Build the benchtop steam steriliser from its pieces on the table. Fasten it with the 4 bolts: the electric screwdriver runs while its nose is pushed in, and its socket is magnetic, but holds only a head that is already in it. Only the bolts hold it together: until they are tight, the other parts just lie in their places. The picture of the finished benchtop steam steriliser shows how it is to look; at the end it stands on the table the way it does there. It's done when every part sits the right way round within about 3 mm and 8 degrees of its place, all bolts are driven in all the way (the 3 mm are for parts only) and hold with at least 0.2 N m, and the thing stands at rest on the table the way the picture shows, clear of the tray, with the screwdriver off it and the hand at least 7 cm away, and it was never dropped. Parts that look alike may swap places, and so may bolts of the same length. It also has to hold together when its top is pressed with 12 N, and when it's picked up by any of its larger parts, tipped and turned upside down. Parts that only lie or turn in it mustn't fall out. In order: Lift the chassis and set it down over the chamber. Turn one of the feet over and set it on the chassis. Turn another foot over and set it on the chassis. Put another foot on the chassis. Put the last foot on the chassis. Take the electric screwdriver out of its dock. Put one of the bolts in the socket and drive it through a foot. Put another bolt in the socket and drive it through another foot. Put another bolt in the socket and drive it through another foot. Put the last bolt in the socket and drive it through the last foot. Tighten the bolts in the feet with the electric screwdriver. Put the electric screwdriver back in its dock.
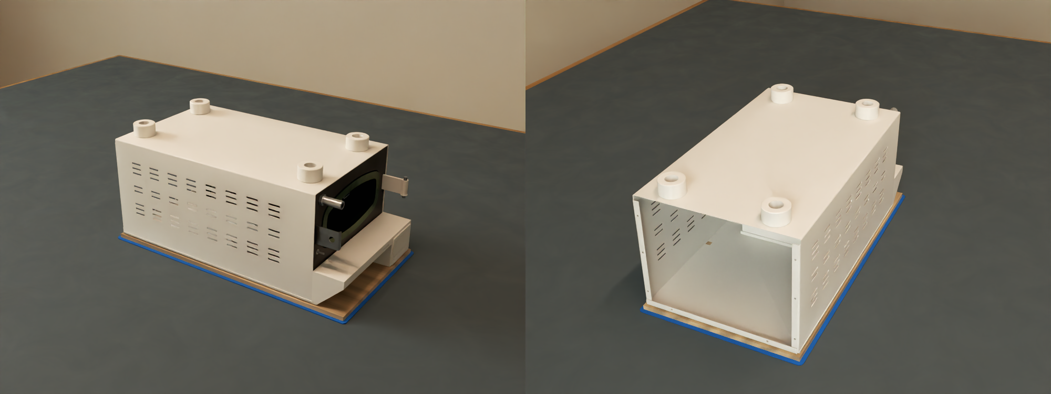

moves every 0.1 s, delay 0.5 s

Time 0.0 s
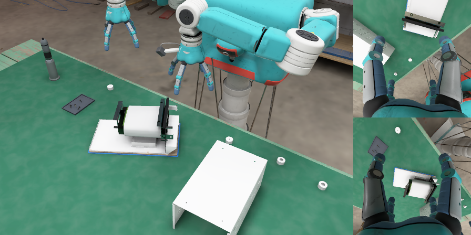C541 R447637514500600500583500444126t500427623i572500623m500572623r428500623e422607578 L508641457500600500417500556126t500573623i573500623m500427623r427500623e574602431

R501499501 L501499501
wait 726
R500498500t500502500i498500500m500498500r502500500 L500498500t500497500i497500500m500503500r503500500
R502500496500496500500t500511500i489500500m500489500r511500500e500498497 L502500497500496500500t500489500i489500500m500511500r511500500
R506502491500491500500t500512500i488500500m500488500r512500500e500495492 L505502492500491500500t500488500i488500500m500512500r512500500
R511505483499484500500t500510499i489500499m500489499r511500499e501494484 L510506483500483500500t500490500i489500500m500511500r511500500
R514508475499476500500t500507499i490500499m500490499r510500499 L513510476500476501500t500493500i489500500m500511500r511500500
R516511470499472500500t500506500i489500500m500489500r511500500e501507466 L516513473501472501500t500494500i489500500m500511500r511500500
R517511468499470499500t500505500i488500500m500488500r512500500e503501466 L516512471501470500500t500495500i489500500m500511500r511500500
R517512468499470500500t500506500i488500500m500488500r512500500 L517512471500470500500t500495500i489500500m500511500r511500500
R517512468499470500500t500507500i495500500m500495500r505500500 L518511472500470500500t500493500i495500500m500505500r505500500
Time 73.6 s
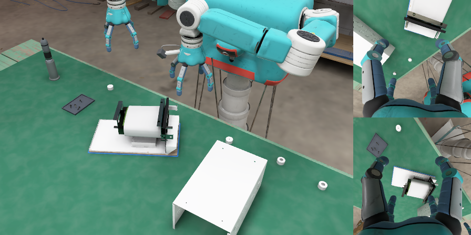C541 R449638511500600500588500452110t500438623i562500624m500561624r438500624e422605574 L509642454500600500412500548110t500562623i562500624m500438624r438500624e577602429

R518512468499470500500t500508500i495500500m500495500r505500500 L517512472501470500500t500492500i495500500m500505500r505500500
R518511468498469500500t500509500i497500500m500497500r503500500 L516513471501470500500t500491500i496500500m500504500r504500500
R518512469498469500500t500499500i495500500m500495500r505500500 L517513471501470500500t500501499
R518512469498470500500t500509499i481500496m500481496r519500496 L517512471500470500500t500491498i481500496m500519496r519500496
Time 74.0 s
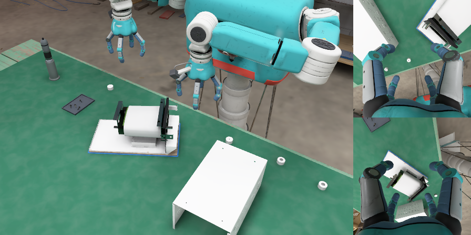C541 R455644498501600499600499493090t500446623i549500623m500549623r451500623e423607559 L516648442499600501400499506090t500554624i549500623m500451623r451500623e587605424

R517513468498470500500t500520496i468500490m500468490r532500490 L517513471500470500500t500480496i468500490m500532490r532500490
R516513468498470500500t500504500i503500500m500503500r497500500 L517513471501469500500t500473494i466500487m500534487r534500487
R517512469498470500500i514500503m500514503r486500503 L517513471501469500500t500504502i513500503m500487503r487500503
R518511469498469501500 L517512471501470500500t500514503i525500507m500475507r475500507
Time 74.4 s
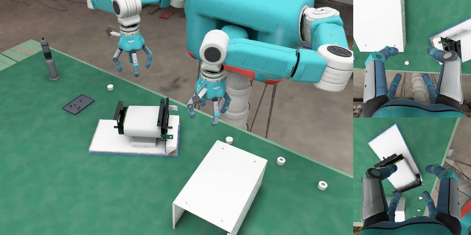C541 R463650483502600499592499539075t500455623i543500623m500543623r457500623e427613543 L523654429499600502408500462075t500545624i543500624m500457624r457500624e597608421

R517512469498469501500 L517512471501470500500
R517512468498470500500 L517513471501470500500
R517512469498471500500 L516513472501471500500
R516511470498471501500 L516512473501472500500
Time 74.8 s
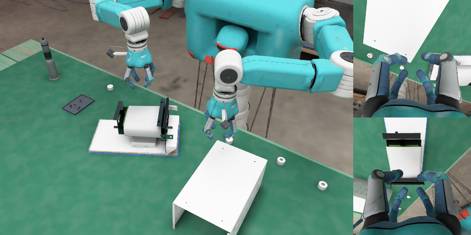C541 R470656469503600498566500575049t500465622i527500620m500527620r473500620e434617530 L530661416498600502435500424025t500525619i513500615m500487615r487500615e604611419

R513507476498477501500 L513509479501478499500
R510505485499485500500 L509505486501485499500
R505502493499492500500 L504501494500492500500
hold
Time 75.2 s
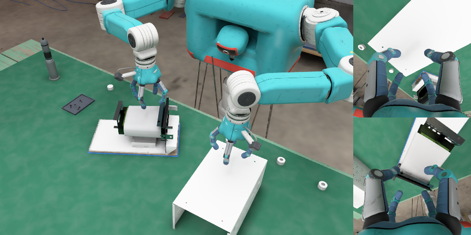C541 R477662455504600497526501597069t500459623i541500623m500541623r459500623e444619519 L537667403497600503475502403069t500542623i540500623m500460623r460500623e610614419

hold
hold
hold
hold
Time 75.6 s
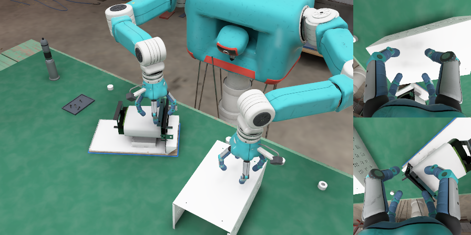C541 R482666445504600497496503600069t500459623i541500623m500541623r459500623e451619513 L542671394497600504505504400070t500542623i541500623m500459623r459500623e612616419

hold
hold
hold
hold
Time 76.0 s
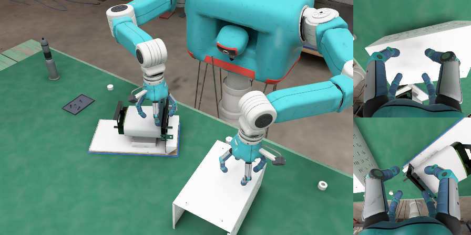C541 R483666445504600497495503600069t500459623i541500623m500541623r459500623e451619513 L542671394496600503505504400070t500542623i541500623m500459623r459500623e612616419

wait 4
B506500500
B520500500
B533500500
B538500500
B533500500
B520500500
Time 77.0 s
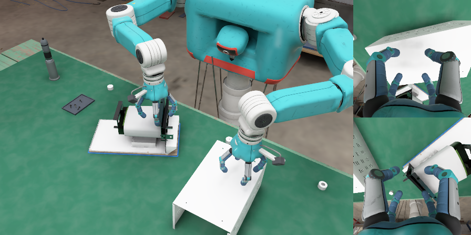C541 R482666445504600497495504600069t500459623i541500623m500541623r459500623e450619512 L542671394496600503505504400070t500542623i541500623m500459623r459500623e611616418

R504496502499499500500 L505496503 B508500506
R509497498499498500500 L512497502500498500500 B502500521
R516498489500496500500 L523499498500495500500 B501500539
R524499484500494500500 L533500496500494500500 B500501552
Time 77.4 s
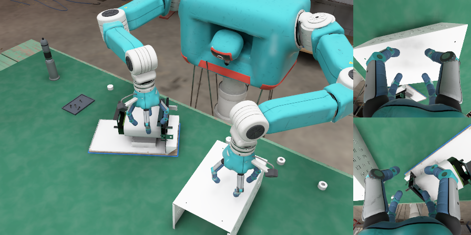C541 R474667433504600497495503600069t500459623i541500623m500541623r459500623e442619500 L534672382497600504505504400070t500542623i541500623m500459623r459500623e603616406

R524499485500494501500 L533499498500494500500 B500503554
R516498492 L520498501 B500505548
R503499499500500500500 L502498499500500500500 B500508533
R489499505500503499500 L485498497500504500500 B499509517
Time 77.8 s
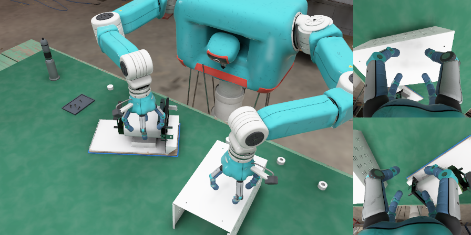C541 R481666424505600497486504599069t500459623i541500623m500541623r459500623e446619490 L545671379497600503514504401070t500542623i541500623m500459623r459500623e613615408

R481498510500505499500 L475498496500506500500
R481497511499506500500 L475497498500505500500
R488499507 L484498498500503500500
R494499504500502500500 L492499499
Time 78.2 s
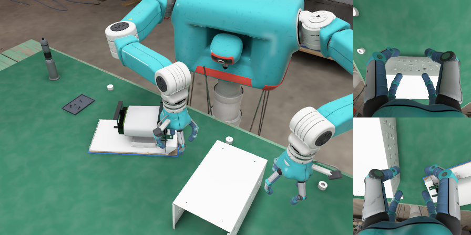C541 R502666413504600498468503595069t500459623i541500623m500541623r459500623e458618473 L573671380496600502532504405070t500542623i541500623m500459623r459500623e635615420

L496499500500501500500
R498498502 L498498501
L499498501
R499499501 L499499501
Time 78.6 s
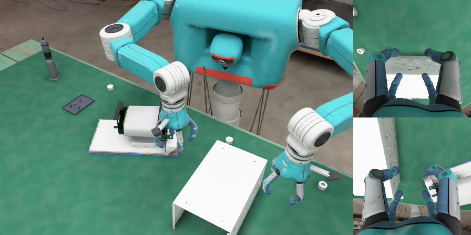C541 R496666416505600497473504596069t500459623i541500623m500541623r459500623e451619476 L565671379496600503527504404070t500542623i541500623m500459623r459500623e627616418

hold
B500500500
L501498501
hold
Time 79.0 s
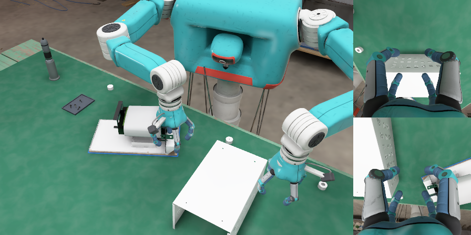C541 R495666417505600497474504597069t500459623i541500623m500541623r459500623e450619476 L564671379496600503526504403070t500542623i541500623m500459623r459500623e626616418

hold
L499499500
hold
hold
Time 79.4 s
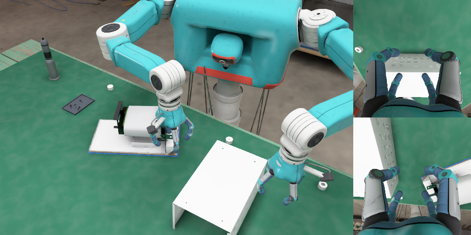C541 R495666417505600497474504597069t500459623i541500623m500541623r459500623e450619477 L564671379496600503526504403070t500542623i541500623m500459623r459500623e627616419

hold
hold
hold
hold
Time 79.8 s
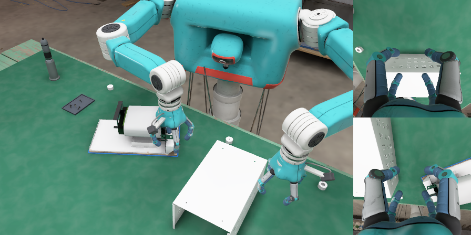C541 R495666417505600497474504596069t500459623i541500623m500541623r459500623e450619476 L564671379496600503526504403070t500542623i541500623m500459623r459500623e626616419

R501501500 L500501500
R502506499 L499505499
R503514496 L499511497
R504522494 L498516495
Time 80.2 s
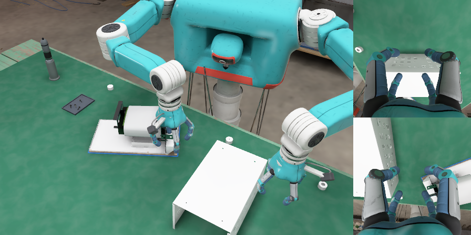C541 R495666416505600497474504596069t500459623i541500623m500541623r459500623e450619476 L564671379496600503526504404070t500542623i541500623m500459623r459500623e626616419

R505528492 L498521493
R506531491 L498523493
R505531493 L498524494
R504529495 L498524496
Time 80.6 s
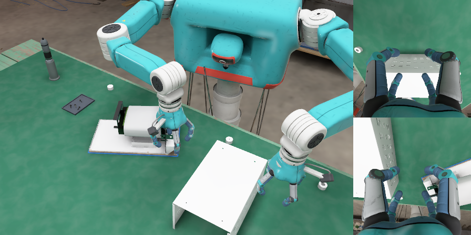C541 R496668416505600497474504596069t500459623i541500623m500541623r459500623e451621476 L564673379496600503526504404070t500542623i541500623m500459623r459500623e625617418

R502528497 L499525498499501500500
R502527499 L500526500
R502525501 L502525500
R501524501 L501524501
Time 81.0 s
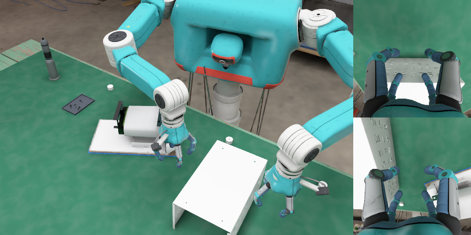C541 R498681412505600498474504597069t500459623i541500623m500541623r459500623e457627474 L563683375496600504526504404070t500542623i541500623m500459623r459500623e622623418

R500519500 L501518501
R501513501 L500512501
R500506501 L500506501
hold
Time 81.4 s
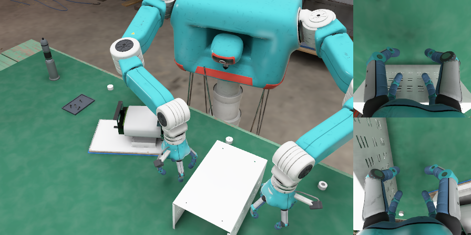C541 R499694411505600498474504597069t500459623i541500623m500541623r459500623e460633474 L562694374496600503525504403070t500542623i541500623m500459623r459500623e619629418

R500499501
hold
hold
hold
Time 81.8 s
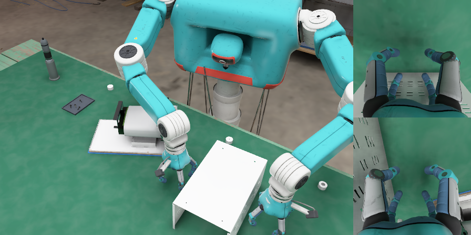C541 R499702411505600497474504597069t500459623i541500623m500541623r459500623e462637475 L562702374496600503525504403070t500542623i541500623m500459623r459500623e618632419

hold
hold
hold
hold
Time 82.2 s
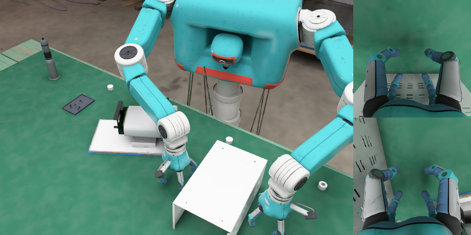C541 R499702411505600497474504597069t500459623i541500623m500541623r459500623e462637475 L562702374496600503525504403070t500542623i541500623m500459623r459500623e618632419

hold
hold
hold
hold
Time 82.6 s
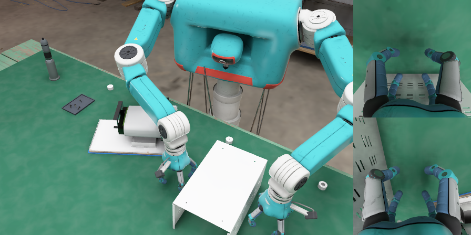C541 R499702411505600497474504597069t500459623i541500623m500541623r459500623e462637475 L562702374496600503525504403070t500542623i541500623m500459623r459500623e618632419

hold
hold
hold
hold
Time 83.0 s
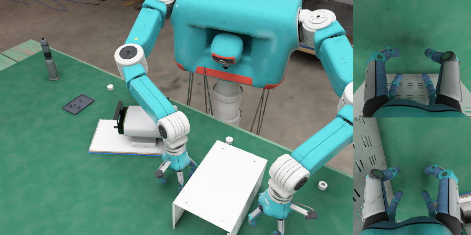C541 R499702411505600497474504597069t500459623i541500623m500541623r459500623e462637475 L562702374496600503525504403070t500542623i541500623m500459623r459500623e618632419

hold
R502498500 L499499501
R504499499 L497499502
R506499498 L494498504
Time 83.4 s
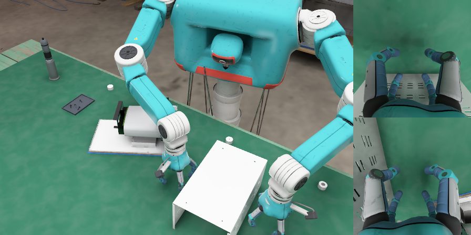C541 R499702411505600497474504597069t500459623i541500623m500541623r459500623e462637475 L562702374496600503525504403070t500542623i541500623m500459623r459500623e618632419

R508499497 L492498505
R508498497 L492498505
R507498497 L494499505
R506498497 L495498504
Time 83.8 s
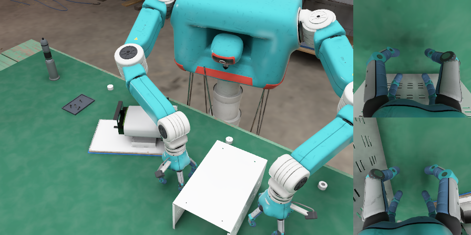C541 R499702411505600497474504597069t500459623i541500623m500541623r459500623e462637475 L562703375496600503525504403070t500542623i541500623m500459623r459500623e618632419

R504498498 L495498503
R505498498t500499500 L494498504500500501500
R506498498t500498500 L493498504
L493499505r498500500
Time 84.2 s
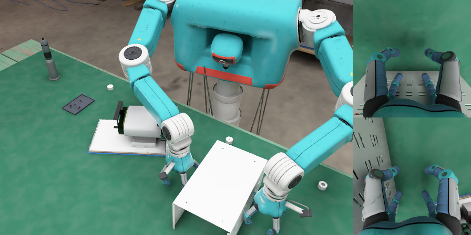C541 R502702409505600497474504597069t500459623i541500623m500541623r459500623e467637474 L559702376496600503525504403070t500542623i541500623m500459623r459500623e616632419

R507498499t500497500 Lm500498500r497500500
Rr498500500
Rt500497500 Lm500497500
Rt500496500 Lr496500500
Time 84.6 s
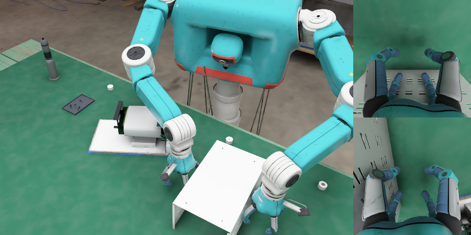C541 R503702408505600497475504597068t500460623i541500623m500541623r459500623e468637473 L558702376495600503526504404069t500542623i541500623m500460623r460500623e616632419

R507498500
Rr497500500 Lm500497500
Lr496500499
Lm500496499
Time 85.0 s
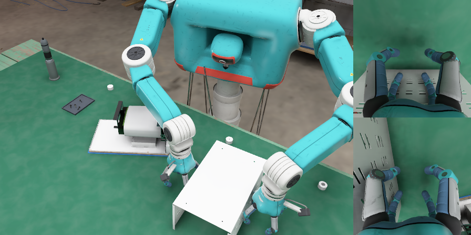C541 R503703408506600497475504597068t500460623i541500623m500541623r459500623e467637473 L558702376495600503526504404069t500542623i541500623m500460623r460500623e617633419

hold
hold
Rr497500500 Lr495500500
Lm500494500r494500500
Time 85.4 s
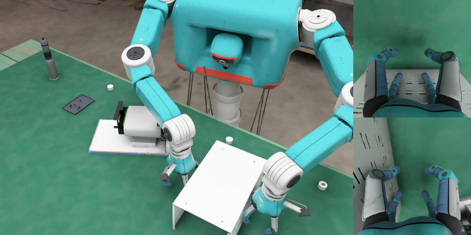C541 R503703408506600497475504597069t500459623i541500623m500541623r459500623e467637473 L558702377495600503526505404069t500542623i541500623m500459623r459500624e617633419

Rt500496499
hold
Rr497500499 Lr494500499
Lm500494499
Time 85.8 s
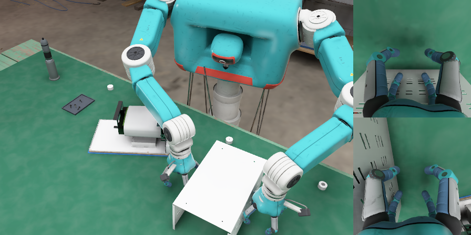C541 R503703408506600497475504597069t500459623i541500623m500541623r459500623e467637473 L558703376495600503526505404068t500542623i541500623m500460623r460500623e617633419

hold
hold
Rr496500500
hold
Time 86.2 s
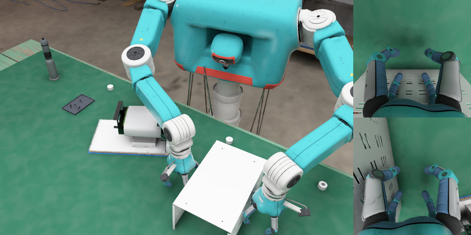C541 R503703408506600497475504597069t500459623i541500623m500541623r459500623e467637473 L558703376495600503526505404070t500542623i541500623m500459623r459500623e617633419

Rr495500500
hold
Lr494500499
Rt500496500
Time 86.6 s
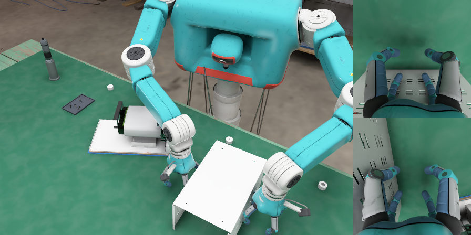C541 R503703408506600497475504597070t500458623i541500623m500541623r459500623e467637473 L558703376495600503526504404070t500542623i541500623m500459623r459500623e617633419

Lm500494500
hold
hold
hold
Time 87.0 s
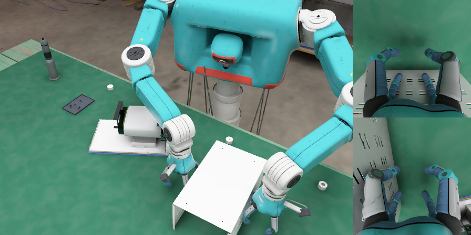C541 R503703408506600497475504597070t500458623i541500623m500541623r458500623e467637473 L558703376495600503526504404070t500542623i541500623m500458623r459500623e617633419

Rt500497500r496500499 Lm500496499
Lr494500500
Rt500498500
Lm500496499r494500500
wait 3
Rt500499499
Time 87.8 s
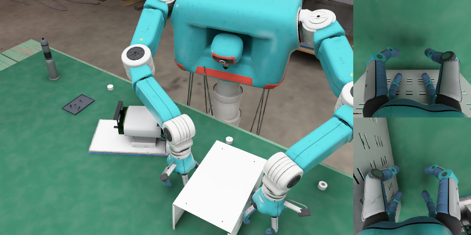C541 R503703408506600497475505597069t500459623i541500623m500541623r459500623e467637473 L558703376495600503526504404070t500542623i541500623m500458623r457500623e617633419

Rr495500500 Lm500495500r496500499
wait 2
Lm500496500r496500499
hold
R508498499t500497500 L492497505
R508497499 L491497505
R508496499 L491496505
R508493499t500497500 L491493505m500497499r495500500
R509487500 L491487505
R509479500t500497500 L491479506m500497499
R509471500t500497500 L491471506
R509465499 L491465506
R509460500t500497500 L490460506m500496500
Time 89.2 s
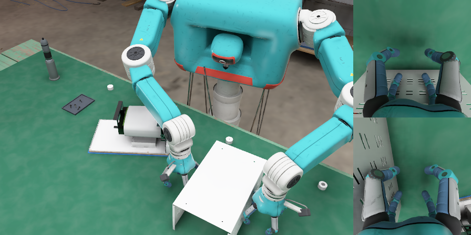C541 R503702408506600497475504597069t500459623i541500623m500541623r458500623e467637473 L558702376495600503527504404071t500542623i541500623m500458623r459500623e617632419

R509457500 L490457506
R509456500 L491456506
R509456500 L491457506
R509457501 L491457507
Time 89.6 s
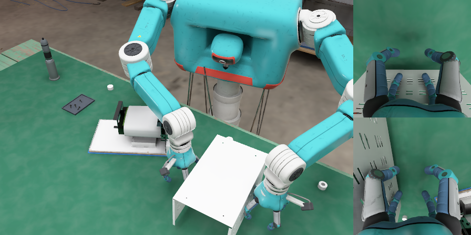C541 R503691408506600497475504597070t500458623i541500623m500541623r458500623e465632473 L558691376495600503527504404070t500542623i541500623m500459623r458500623e619627418

R508459503 L490459509
R505465508t500498500 L488465514499500499500
R501473513501498502500 L485472522
R497483521501496501500e484497505 L482481531499499499500
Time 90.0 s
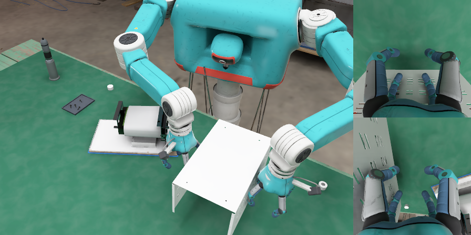C541 R503676408506600497475505597070t500458623i541500623m500541623r458500623e463623472 L558676376495600503526504404070t500542623i541500623m500458623r458500623e620619418

R494490527500496501500 L480488538500498500500m500495499
R492495530501496501500 L478493542499498500500
R491496531501495501500t500499499r496500499 L478495543499497499500r496500499
R491497532501495501500 L477496544500497499500m500494500
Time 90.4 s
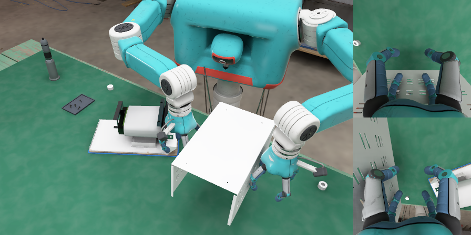C541 R501663411505600497474504597070t500458623i541500623m500541623r459500623e458616473 L557663380495600503527504404070t500542623i541500623m500459623r458500623e621613418

R491497532501495501500 L477495545500497500500
R491497531501495501500r495500499 L477495545499497500500r496500500
R492497530501495501500t500497500 L478495543499497499500m500494499
R493497528501496501500 L479496540500498499500r495500500
